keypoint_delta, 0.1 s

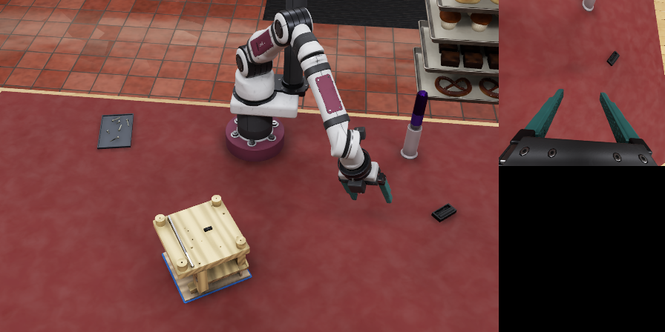R 272 1071 990, 36 90 23, 89 -26 -37, 71. Camera 1224, -1 70 71, 100 1 0

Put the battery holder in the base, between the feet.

R559509520472507478484511516
